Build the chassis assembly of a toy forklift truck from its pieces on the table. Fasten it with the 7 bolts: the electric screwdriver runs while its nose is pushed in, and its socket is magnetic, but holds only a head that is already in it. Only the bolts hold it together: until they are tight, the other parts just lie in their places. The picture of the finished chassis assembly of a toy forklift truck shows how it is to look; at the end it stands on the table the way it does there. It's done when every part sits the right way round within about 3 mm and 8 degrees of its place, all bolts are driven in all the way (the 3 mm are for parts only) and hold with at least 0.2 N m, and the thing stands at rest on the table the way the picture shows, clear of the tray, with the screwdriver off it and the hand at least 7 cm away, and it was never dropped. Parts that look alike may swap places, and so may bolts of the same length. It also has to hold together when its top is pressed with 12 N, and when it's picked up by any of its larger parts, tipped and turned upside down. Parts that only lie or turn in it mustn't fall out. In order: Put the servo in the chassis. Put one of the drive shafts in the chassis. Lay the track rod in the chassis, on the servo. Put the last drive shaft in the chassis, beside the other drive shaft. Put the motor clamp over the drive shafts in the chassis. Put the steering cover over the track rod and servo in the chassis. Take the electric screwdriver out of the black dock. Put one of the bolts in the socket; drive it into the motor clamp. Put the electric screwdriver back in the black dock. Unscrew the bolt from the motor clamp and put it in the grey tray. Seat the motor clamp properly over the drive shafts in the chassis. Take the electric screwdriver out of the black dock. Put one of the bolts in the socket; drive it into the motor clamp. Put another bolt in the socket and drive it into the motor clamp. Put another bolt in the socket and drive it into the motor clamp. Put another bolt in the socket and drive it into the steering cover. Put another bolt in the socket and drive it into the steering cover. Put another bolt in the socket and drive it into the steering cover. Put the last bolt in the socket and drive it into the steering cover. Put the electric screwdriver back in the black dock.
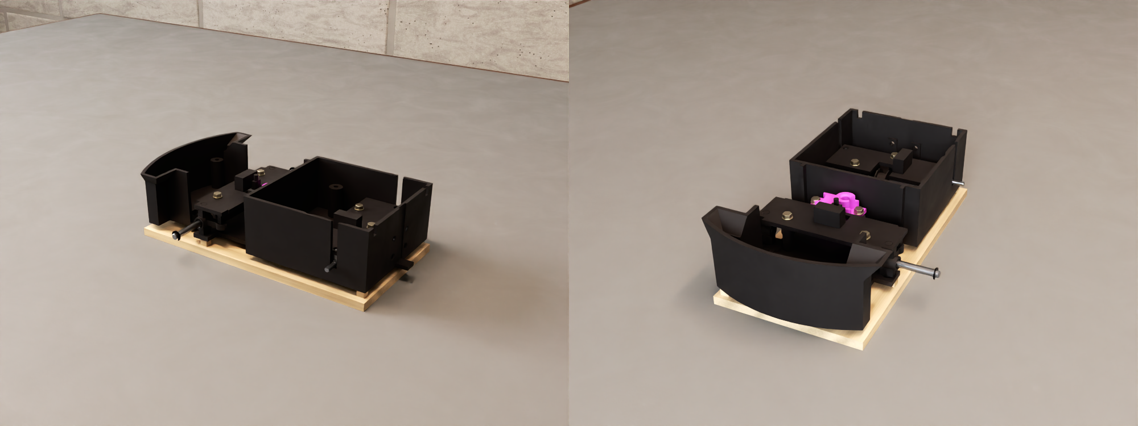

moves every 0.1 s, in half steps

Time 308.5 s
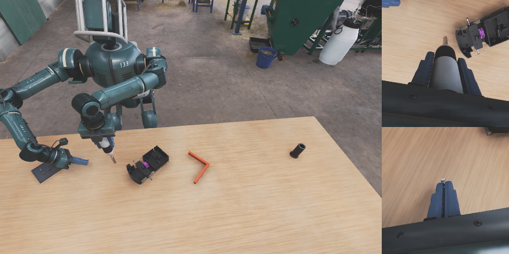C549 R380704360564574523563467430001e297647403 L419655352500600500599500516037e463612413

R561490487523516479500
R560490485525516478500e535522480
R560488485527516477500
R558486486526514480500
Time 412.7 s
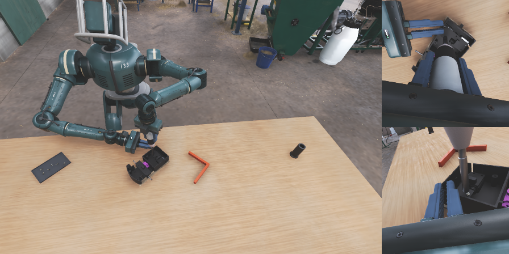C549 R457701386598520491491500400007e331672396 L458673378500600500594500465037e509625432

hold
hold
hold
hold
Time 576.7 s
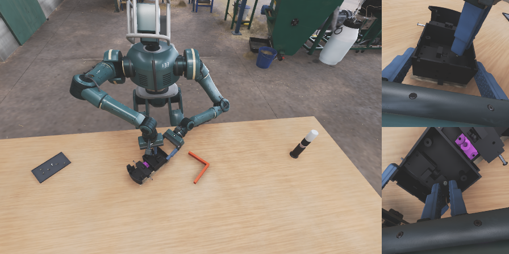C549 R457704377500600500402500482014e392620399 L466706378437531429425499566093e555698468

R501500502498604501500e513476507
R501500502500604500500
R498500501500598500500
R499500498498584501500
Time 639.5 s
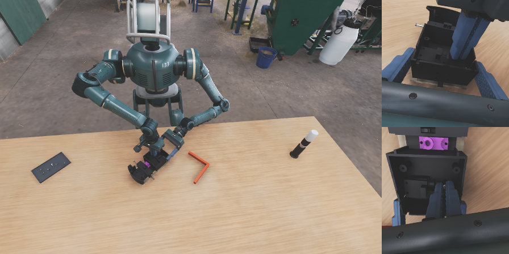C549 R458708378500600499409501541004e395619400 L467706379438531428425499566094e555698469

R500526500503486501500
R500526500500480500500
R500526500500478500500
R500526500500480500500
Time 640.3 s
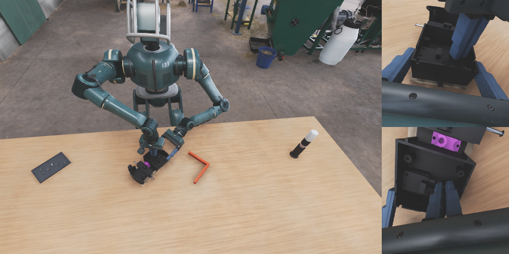C549 R458708378500600499401500516005e394620400 L467706379438531428424499565094e555698469

hold
hold
R500526500500498500500
hold
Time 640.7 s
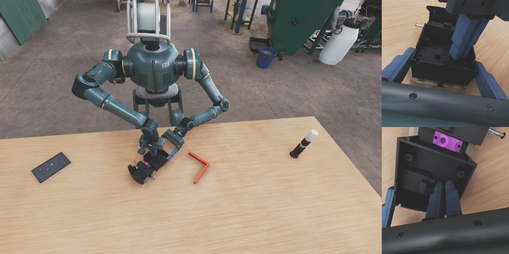C549 R458708378500600499401500514005e394620399 L467706379438531428424499565094e555698469

hold
hold
hold
hold
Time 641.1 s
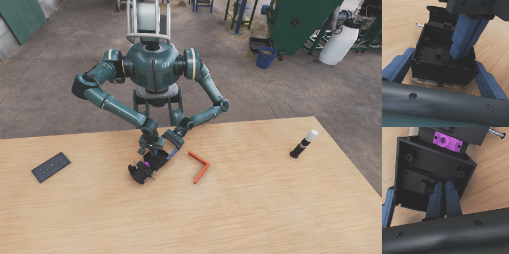C549 R458708378500600499401500514005e394620399 L467706379438531428424499565094e555698469

hold
hold
hold
hold
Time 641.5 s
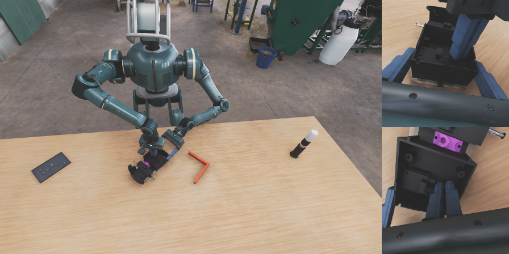C549 R458708378500600499401500514005e394620399 L467706379438531428424499565094e555698469

hold
hold
hold
hold
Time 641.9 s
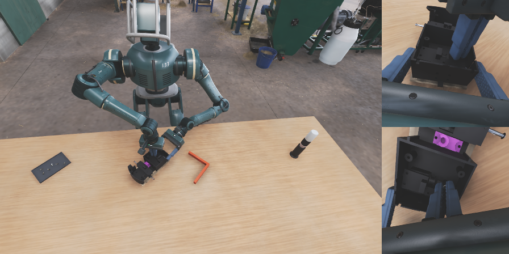C549 R458708378500600499401500514005e394620399 L467706379438531428424499565093e555698469

hold
hold
hold
hold
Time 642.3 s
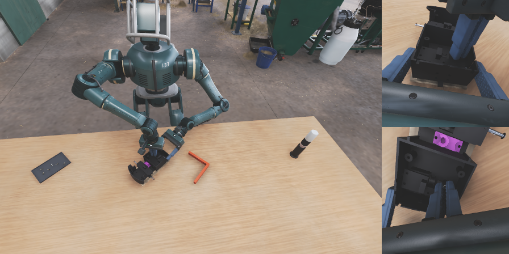C549 R458708378500600499401500514005e394620399 L467706379438531428424499565093e555698469

hold
hold
hold
hold
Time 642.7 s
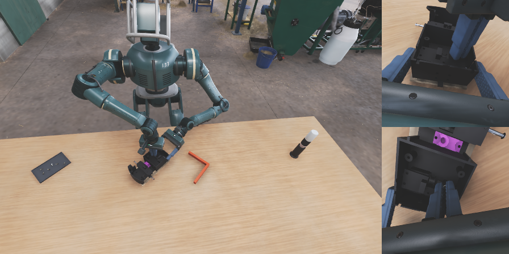C549 R458708378500600499401500514005e394620399 L467706379438531428424499565093e555698469

hold
hold
hold
hold
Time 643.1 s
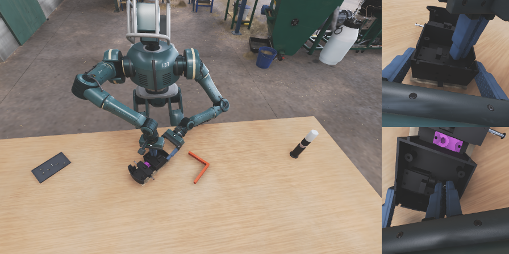C549 R458708378500600499401500514005e394620399 L467706379438531428424499565093e555698469

hold
hold
R498526501500488500500
R498526501500478500500
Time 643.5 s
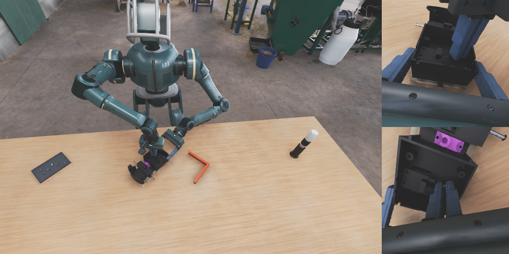C549 R458708378501600499400501509005e394620399 L467706379438531428424500565093e555698469

R498528501501474502500
R498528501503472501500
R498530501503472501500e505514497
R498530501501472502500
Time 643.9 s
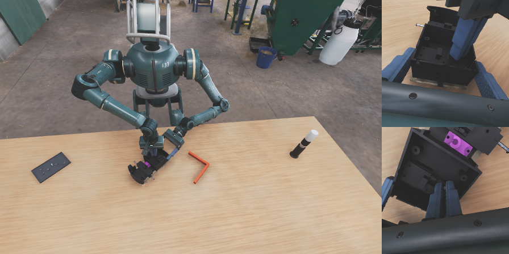C549 R458708378501600499400501490005e393621399 L467706379438531428424500565093e555698469

R498530501501472502500
R498532501501472502500
R498532501503472501500
R498532501503472501500
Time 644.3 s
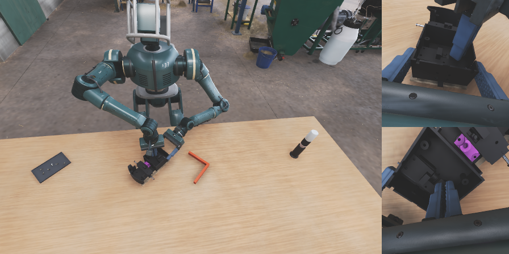C549 R459708377501600499404501471005e393622399 L467706379438531428424500565093e555699469

R498532501501474502500
R498532501501476502500
R496532502501484502500
hold
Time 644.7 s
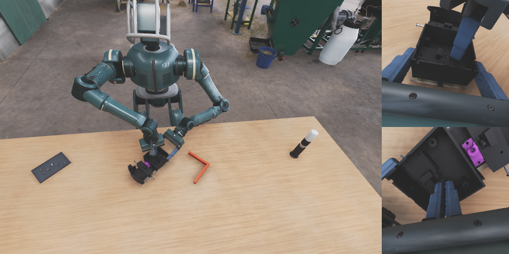C549 R459708377501600499409500458004e393622399 L467706379438531428424500565093e555698469

hold
hold
hold
hold
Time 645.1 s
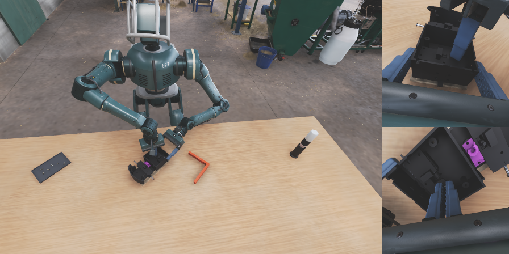C549 R459708378501600499409500458004e393622399 L467706379438531428424500565093e555698469

hold
R493534499
R490534498
R489534497
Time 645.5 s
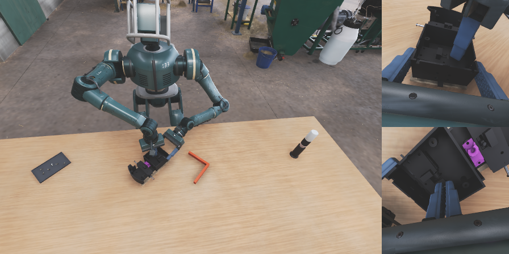C549 R459708378501600499409501458004e392623399 L467706379438531428424500565093e555698469

R487534496
R484532495500500504500
R481532494
R480532492499500507500
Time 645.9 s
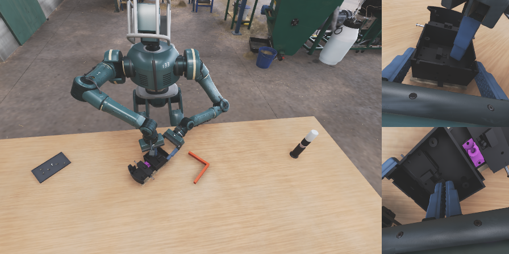C549 R459708378502600500409502458004e392623399 L467706379438531428424500565093e555699469

R478532491
R475532491
R474532489497500508500
R471532488
